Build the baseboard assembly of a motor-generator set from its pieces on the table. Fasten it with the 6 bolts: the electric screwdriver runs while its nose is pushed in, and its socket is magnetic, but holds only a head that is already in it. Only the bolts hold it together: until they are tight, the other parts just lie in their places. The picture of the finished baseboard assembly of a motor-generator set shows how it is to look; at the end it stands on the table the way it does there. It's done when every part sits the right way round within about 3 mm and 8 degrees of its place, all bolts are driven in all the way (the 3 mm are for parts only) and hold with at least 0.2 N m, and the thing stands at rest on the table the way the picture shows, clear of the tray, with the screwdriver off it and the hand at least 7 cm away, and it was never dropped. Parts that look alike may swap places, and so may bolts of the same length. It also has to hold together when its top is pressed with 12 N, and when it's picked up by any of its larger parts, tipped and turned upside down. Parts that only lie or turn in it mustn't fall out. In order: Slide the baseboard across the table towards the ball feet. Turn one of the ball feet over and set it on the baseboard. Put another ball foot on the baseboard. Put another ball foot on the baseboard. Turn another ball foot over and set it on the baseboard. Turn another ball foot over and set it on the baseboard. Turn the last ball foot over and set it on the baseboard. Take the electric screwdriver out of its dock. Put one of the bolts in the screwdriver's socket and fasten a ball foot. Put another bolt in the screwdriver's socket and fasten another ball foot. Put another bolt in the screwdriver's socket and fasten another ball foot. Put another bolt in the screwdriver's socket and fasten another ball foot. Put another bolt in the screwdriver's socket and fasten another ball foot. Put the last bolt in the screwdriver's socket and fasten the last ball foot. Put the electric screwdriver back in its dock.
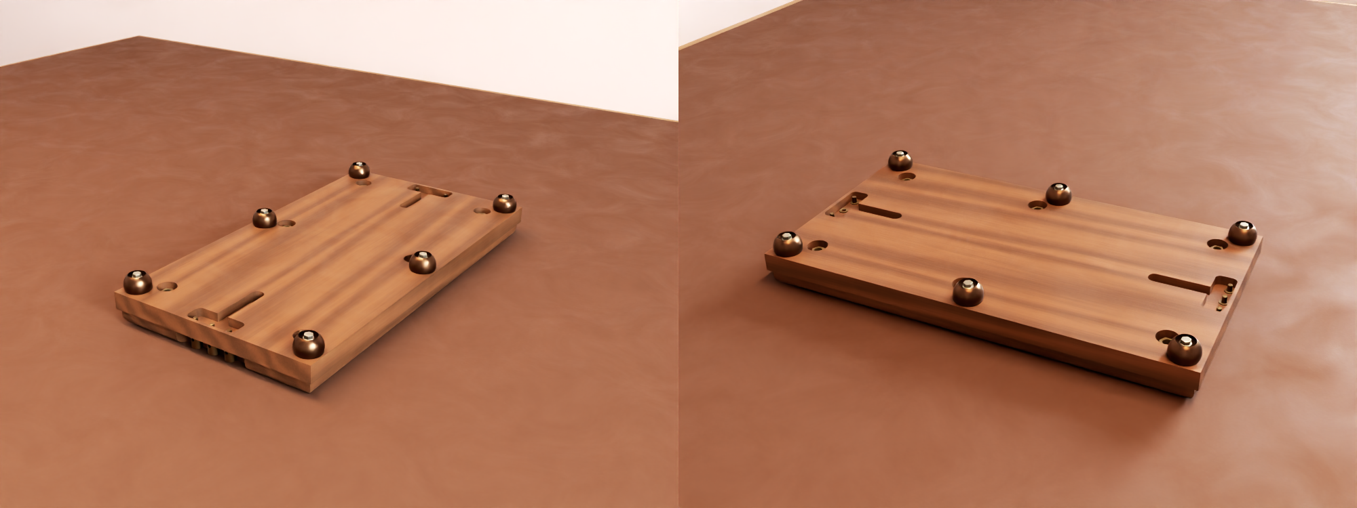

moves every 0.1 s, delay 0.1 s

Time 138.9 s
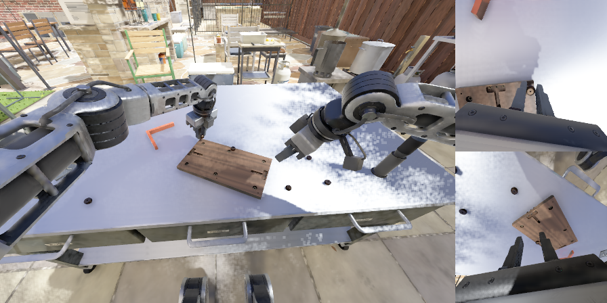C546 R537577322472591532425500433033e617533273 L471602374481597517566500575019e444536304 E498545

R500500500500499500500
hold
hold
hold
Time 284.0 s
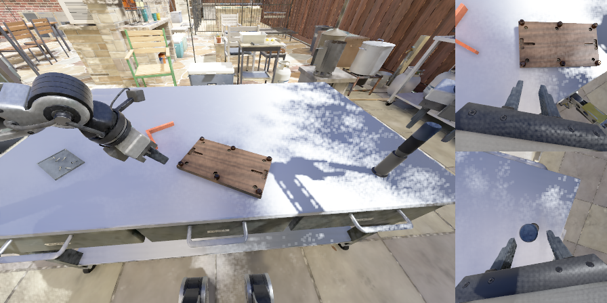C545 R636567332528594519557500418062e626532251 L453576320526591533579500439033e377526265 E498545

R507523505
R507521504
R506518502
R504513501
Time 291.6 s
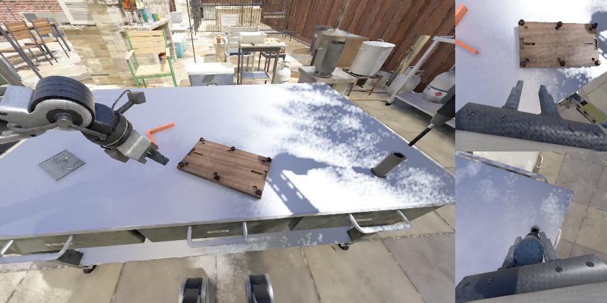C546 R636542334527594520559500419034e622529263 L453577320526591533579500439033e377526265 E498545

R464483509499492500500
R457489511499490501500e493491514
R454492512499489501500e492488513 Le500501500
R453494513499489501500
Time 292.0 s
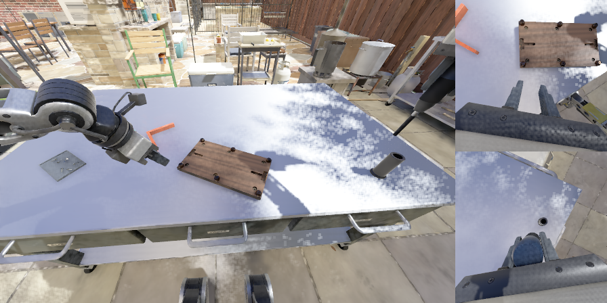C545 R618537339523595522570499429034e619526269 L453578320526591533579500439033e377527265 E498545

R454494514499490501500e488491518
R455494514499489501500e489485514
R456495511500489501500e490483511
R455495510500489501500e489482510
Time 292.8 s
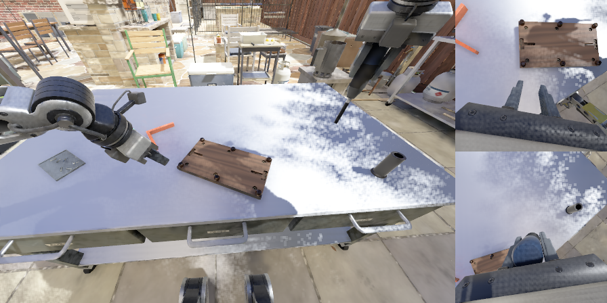C546 R579533348514596526589500454034e609513280 L453577320526591533579500439033e377526265 E498545

R452498500500489501500
R452497499500489501500e482492514
R451496498500489500500
R451497496501489500500
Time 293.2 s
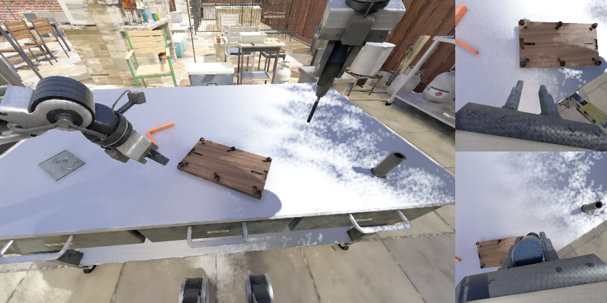C546 R555532348509596528596500471034e599508288 L453577320526591533579500439033e377526265 E498545

R451500494501489501500
R452501491500489501500
R453502488500489500500
R453503487501489500500
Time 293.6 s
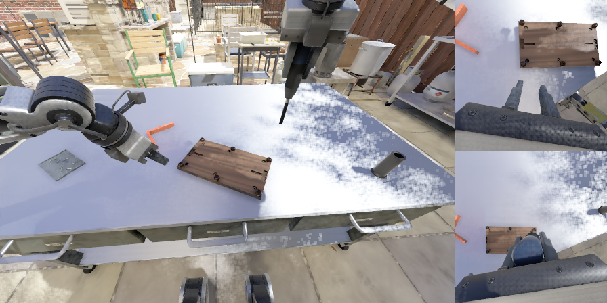C546 R536533345504596529599501486034e592507293 L453577320526591533579500439033e377526265 E498545

R453504487501489501500
R455504486501489501500
R456504485501489500500e476494508
R455503483501490500500
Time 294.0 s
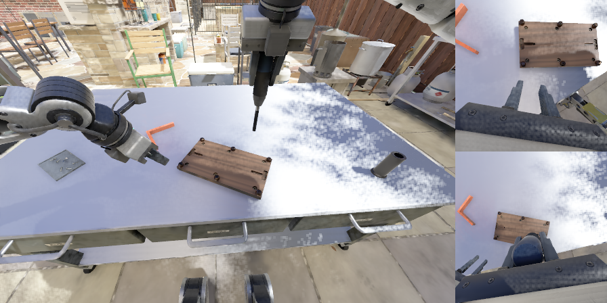C546 R513535339498595531600501505034e579506299 L453577320526591533579500439033e377526265 E498545

R454502482502490500500
R457502484502490500500
R463502487501491500500
R474501491501494500500
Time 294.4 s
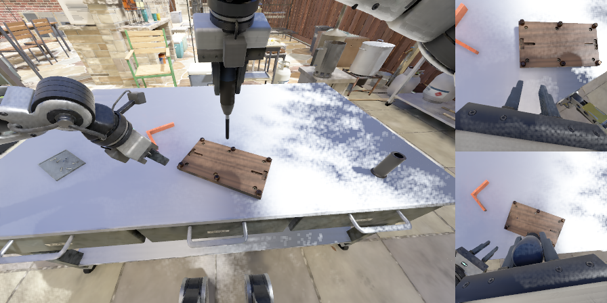C546 R495537332493594532598500519034e567504302 L453577320526591533579500439033e377526265 E498545

R485500495501496500500
R494499498
hold
hold
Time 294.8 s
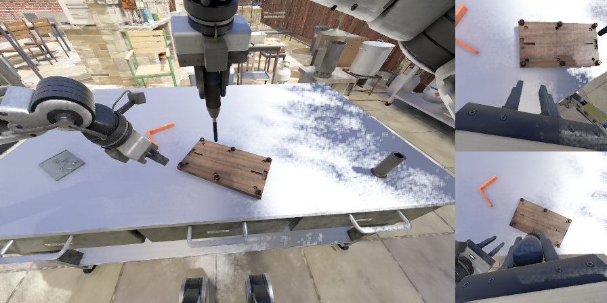C546 R490537331492594533597500523034e564504302 L453577320526591533579500439033e377526265 E498545

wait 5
B500500498
R502499500500501500500 L502500501500501500500 B500500492
R506499500500502500500 L506500502500502500500 B500500485
R510499500500502500500 L509500504500503500500 B500500479
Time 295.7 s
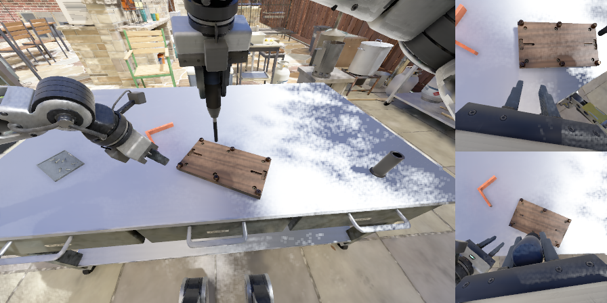C546 R491537331493594533598500522034e565504302 L454577321526591533579500438033e378526267 E498545

R512499500500503500500 L510500504500503500500 B500500472
R511499500500503500500 L511500504500503500500 B500500465
R512499500500503500500 L511500504500503500500 B500500459
R511499500500503500500 L511499504500503500500 B500500453
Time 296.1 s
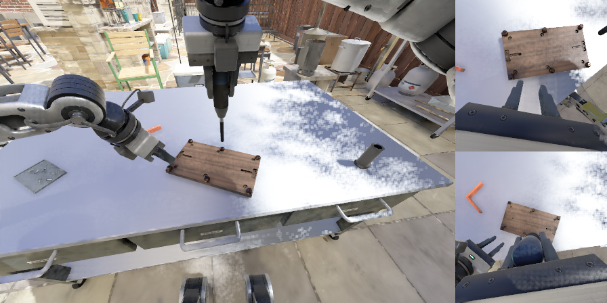C546 R495537331494594533598500518034e568504302 L458577322527591532576500435033e380526269 E498545

R511499500500503500500 L510499504500502500500 B500500448
R510499500500502500500 L510500503500502500500 B500500443
R510499500500502500500 L509500503501503500500 B500500438
R509499499500502500500 L508500503 B500500433
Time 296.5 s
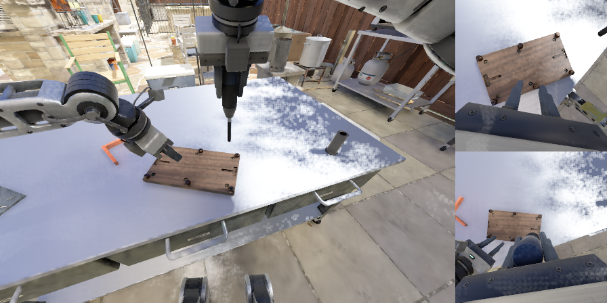C546 R501537331495594533599500514034e574504299 L463577324529591530573500432033e385526277 E498545

R508499499500502500500 L508500502500502500500 B500500429
R508499499500502500500 L507500502500502500500 B500500426
R507499499500502500500 L506500502500502500500 B500500423
R505499499 L505500501 B500500421
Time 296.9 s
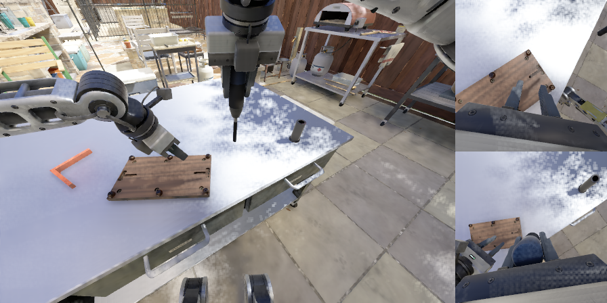C546 R504537331496594533599500511034e577505297 L466577325530591530571500429033e387526280 E498545

R504499500500501500500 L505500501500501500500 B500500419
R504499500500501500500 L504500501 B500500418
R503499499500501500500 B500500418
L501499500 B500500418
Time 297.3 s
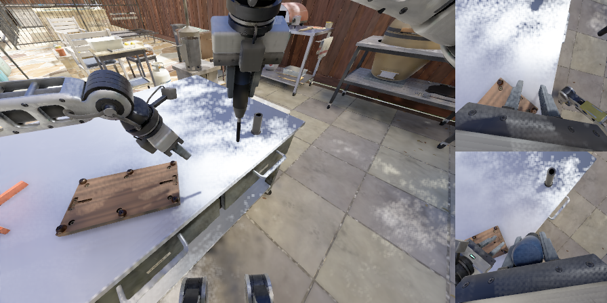C546 R506537331497594533600500509034e579505297 L468577326530591529570500428033e388526282 E498545

R500498499 L501499500500501500500 B500500418
B500500419
R499499500 L499500499 B500500421
R498499500 L497500499500499500500 B500500423
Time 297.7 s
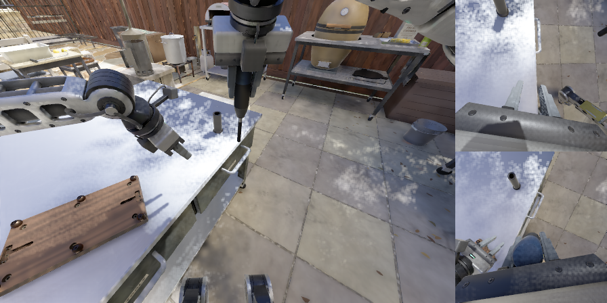C546 R506537331497594533600500509034e579505297 L468577326530591529569500428033e388526282 E498545

R496499500500499500500 L496500499 B500500426
R495499500 L496500498501499500500 B500500430
R494499500500499500500 L495500498501498500500 B500500434
R494499500501498500500 L493500498500498500500 B500500438
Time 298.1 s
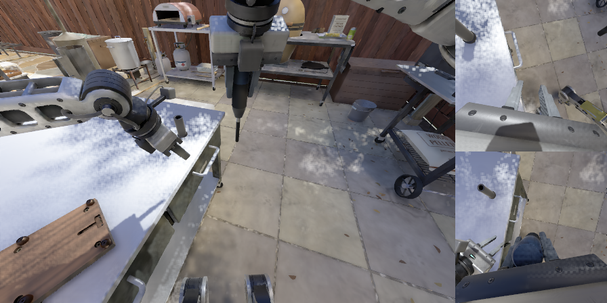C546 R505537331496594533600500510034e576505298 L467577325530591530570500429033e386526280 E498545

R494499500501498500500 L493500498500498500500 B500500442
R493499499500498500500 L493500497500498500500 B500500447
R491499500500498500500 L492500497500498500500 B500500453
R490499500500498500500 L491500497500498500500 B500500460
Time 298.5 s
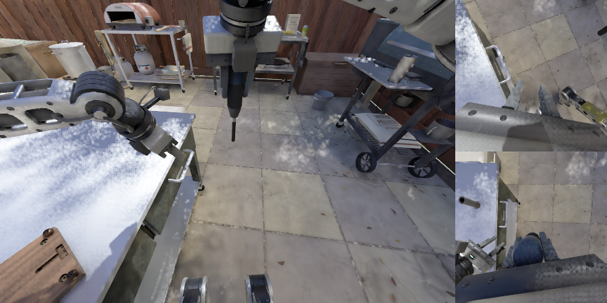C546 R502537331495594534599500513034e573505299 L463577324529591531573500431033e384526276 E498545

R489499500500497500500 L490500497500497500500 B500500466
R489499499500497500500 L490500496500497500500 B500500472
R489499499500497500500 L490500496500497500500 B500500479
R489499500500497500500 L489500496500497500500 B500500486
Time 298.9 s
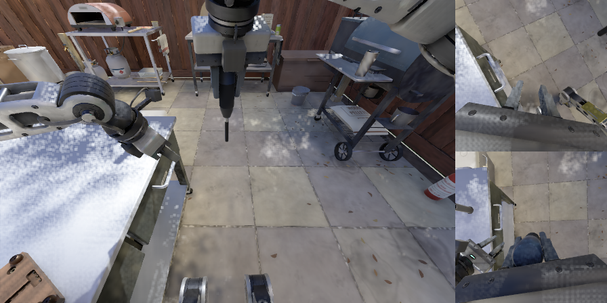C546 R497537331494594533599500517034e569504301 L459577323527591532575500434033e380527271 E498545

R488499500500497500500 L489500495500497500500 B500500492
R488499499500497500500 L489500495500497500500 B497500498
R490499498 L491499496 B489500500
R493498498501498500500 L494499496500499500500 B478500500
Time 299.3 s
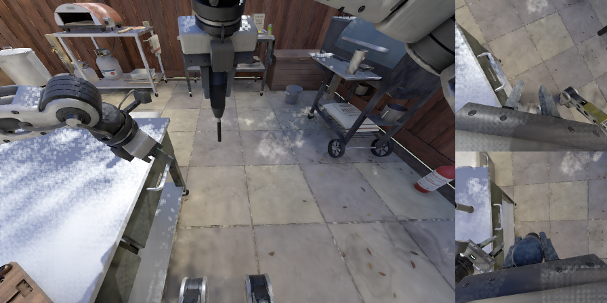C546 R492537331493594533598500521034e565504302 L455577321526591533578500438033e378527267 E498545

R497497498501499500500 B467500500
B456500500
B448500499
L500499499 B442500499
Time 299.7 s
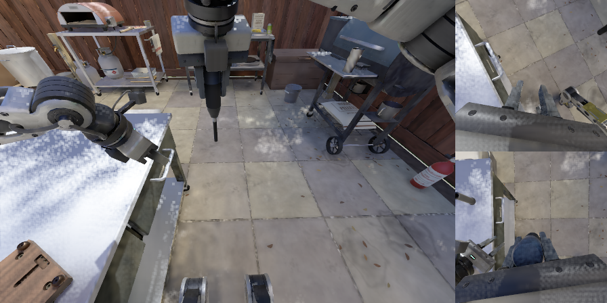C546 R491537331492594533597500522034e564504299 L453577320526591533579500438033e377527262 E498545

B438500499
B436500499
R500499499 B436500499
B438500500
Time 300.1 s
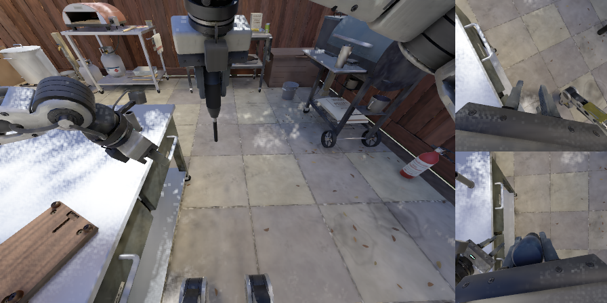C546 R491537331492594533597500522034e564504302 L453577320526591533579500438033e377527265 E498545

L499500500 B443500500
B450500499
B458500499
L501501501 B468500500
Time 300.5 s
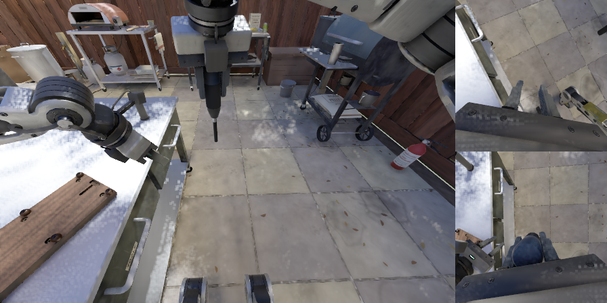C545 R491537331492594533597500522034e564504300 L453577320526591533579500438033e377527263 E498545

B478500500
L500501501 B490500500
B498500502
R497500501499499500500 L497500500500499500500 B501500508
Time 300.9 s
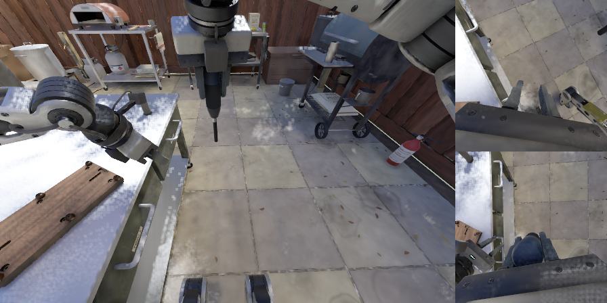C545 R491537331492594533597500522034e564504303 L453577320526591533579500438033e377527266 E498545

R493499500500498500500 L494500497500498500500 B500500515
R489499498500497500500 L491499495500497500500 B500500522
R488499498500497500500 L489500495500497500500 B500500529
R488499498500497500500 L489500495500497500500 B499500536
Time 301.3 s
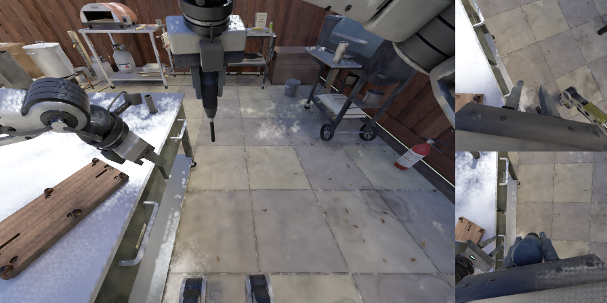C545 R488537331491594533597500525034e561504303 L451577319525591534580500441033e376528263 E498545

R488499498501497500500 L489500494500497500500 B499500542
R488498497501497500500 L490500494500497500500 B500500548
R489499498500497500500 L491500495500497500500 B500500554
R489499498500497500500 L491500495500497500500 B500500559
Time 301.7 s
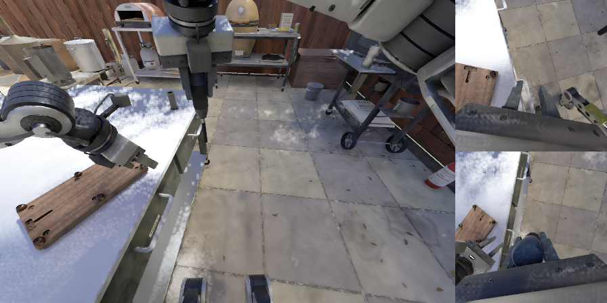C546 R482537330490594532595500530034e554504304 L446577317523591535583500445033e372528253 E498545

R490499498500498500500 L491500495500497500500 B500500564
R491499498500498500500 L492500495 B500500568
R493499498500498500500 L493500496500498500500 B500500572
R493499498500498501500 L494500496 B500500575
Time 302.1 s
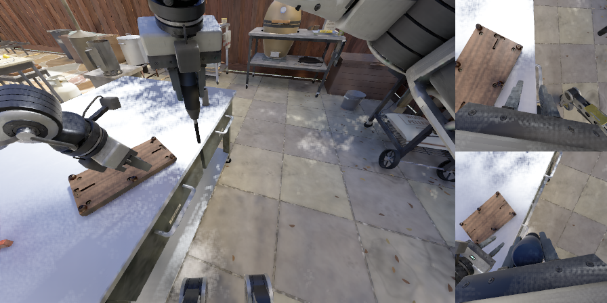C546 R478537329489594532594500533034e550504304 L442577314522591536585500448033e370529248 E498545

R494499498500498501500 L495500496500499500500 B500500578
R495499499 L495500497500499500500 B500500580
R496498499501499500500 L496500498500498500500 B500500581
R497499499 L498500498 B500500582
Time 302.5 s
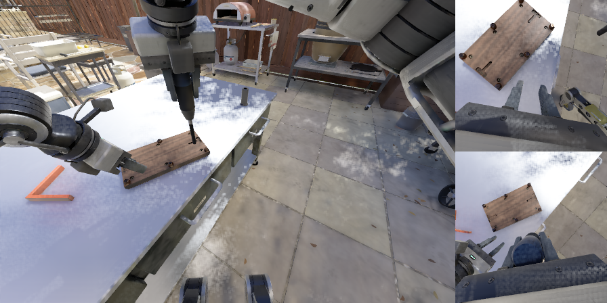C546 R475537329488594531594501535034e549504304 L440577313521591537586500450033e370529245 E498545

R498499499500499500500 L499500498 B500500582
R499499499 L499500499 B500500582
B500500581
R501499499 L501499501 B500500579
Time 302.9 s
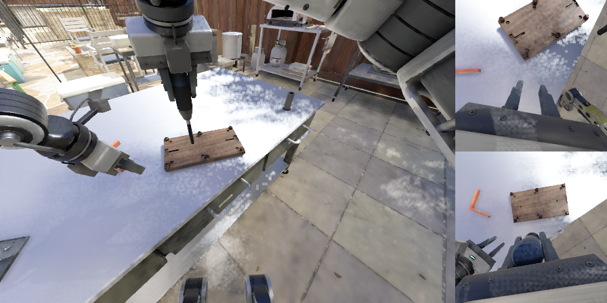C546 R474537328487594531593500536034e551504303 L439577313521591537587500451033e370529248 E498545

R503499500500501500500 L502499501 B500500577
R504499501 L503500502500501500500 B500500574
R505499501500501500500 L504500502 B500500570
R506499501500501500500 L505500503500502500500 B500500566
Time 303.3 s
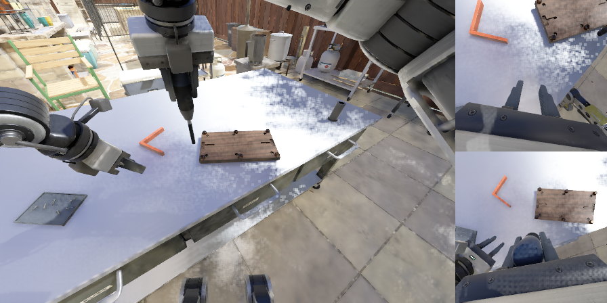C546 R476537329488594531593500536034e550504304 L440577313521591537586500450033e370529247 E498545

R507499501500502500500 L506500503 B500500562
R507499501500502500500 L506500504500502500500 B500500557
R508499501500502500500 L506500504500502500500 B500500551
R509499501500502500500 L508500504500502500500e504495510 B500500545
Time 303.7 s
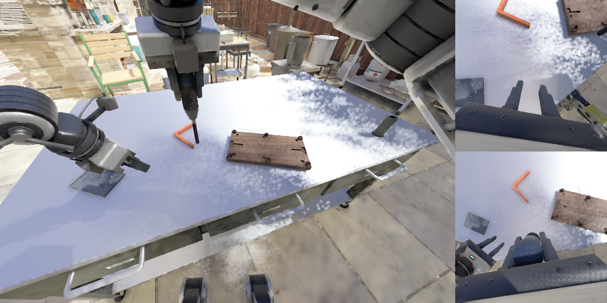C546 R478537329489594532594500533034e554504303 L442577315522591536585500448033e372529253 E498545

R510499501500503500500 L509500504500502500500 B500500539
R511499502500503500500 L509500505500503500500 B500500533
R511500502500503500500 L509500505500503500500 B500500526
R511499501500503500500 L510499506500503500500 B500500519
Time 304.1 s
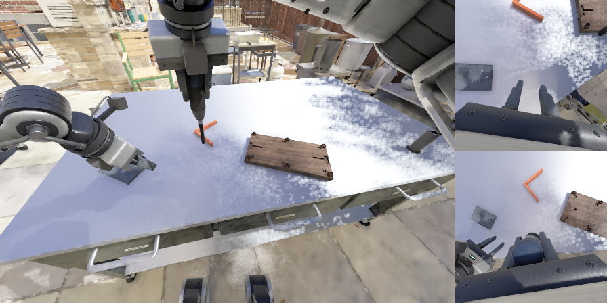C546 R483538330490594532596500529034e557504304 L446578317524591535583500444033e373528257 E498545

R512499501500503500500 L511500505500503500500 B500500512
R512499501500503500500 L511500505500503500500 B500500506
R512499501500503500500 L510500505500503500500
R510499501 L509500504
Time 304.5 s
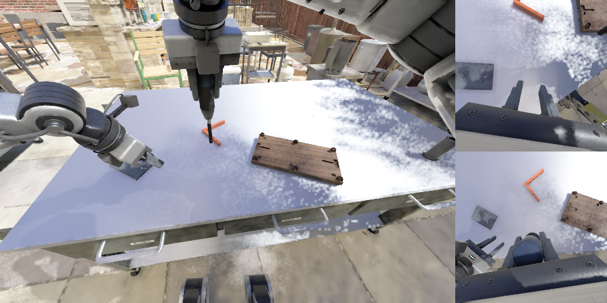C546 R488538330492594533597500525034e562504303 L451578319525591534580500440033e376528263 E498545

R506499500500501500500 L506500502500501500500
R503499500 L503500501500501500500
hold
L500499500
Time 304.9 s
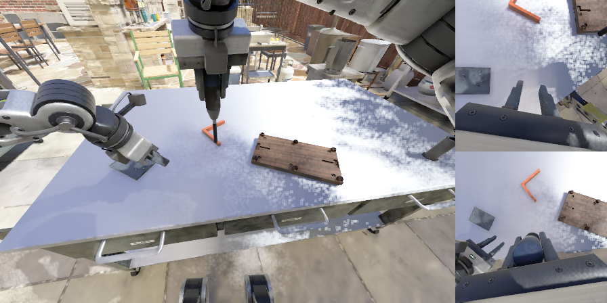C546 R490538331492594533597500523034e564505303 L453578320526591533579500439033e377528265 E498545

hold
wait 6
E487500
E465500
E444500
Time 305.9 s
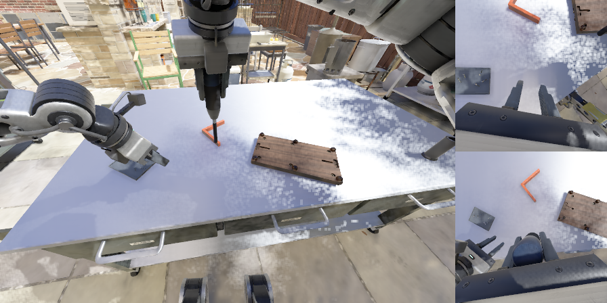C546 R488538330491594533597500526034e562505304 L451578319525591534581500441033e376528262 E496545

E441500
E458500
hold
hold
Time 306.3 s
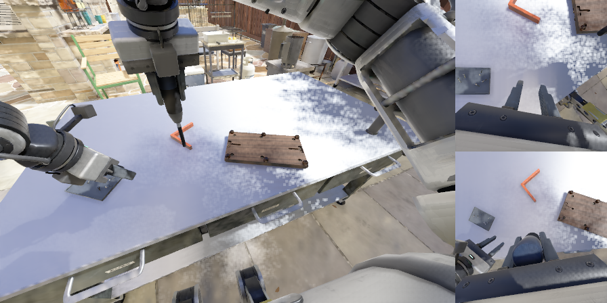C546 R466538326484594530589500546034e544505316 L432578306517591539592500460033e372528234 E483545

hold
hold
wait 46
L500500500500500500505
L495501500
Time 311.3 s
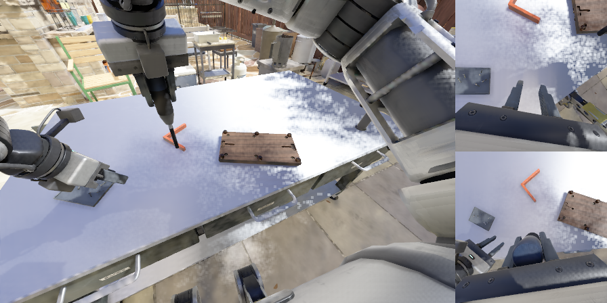C546 R464538325484594530588500548034e542505317 L431578305516591539592500462034e372528232 E482545

L489502499500501500503
L479504499
L470506499500501500509
L462509500500502500500
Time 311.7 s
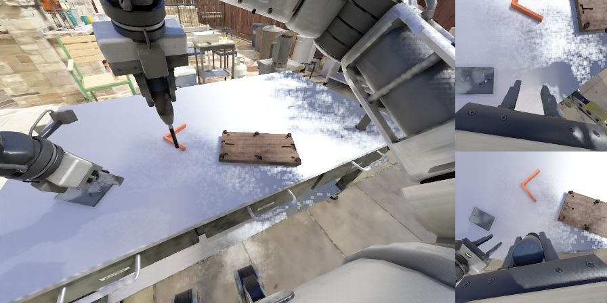C546 R464538325484594530588500548034e542505317 L424579305517591539592500461050e370529225 E482545

L458512501500502500507
L457515500500502500500
L458517499500502500508
L459518497500502501500
